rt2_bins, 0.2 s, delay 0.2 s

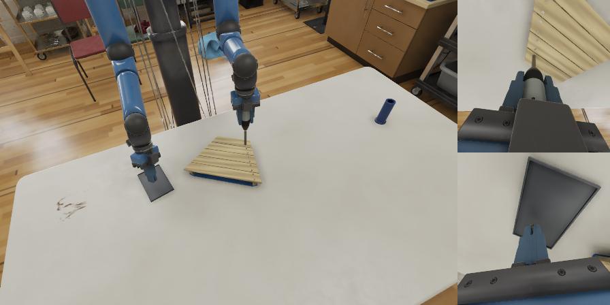R 467 -262 47, 32 -10 -94, -60 75 -28, 2. L 456 132 180, 0 0 -100, -22 -98 0, 33. Base. Camera 1102 -160 832, -61 20 -76, 38 92 -6

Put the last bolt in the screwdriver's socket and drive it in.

0 124 133 130 104 116 163 255 128 128 128 128 128 128 255 128 128 128
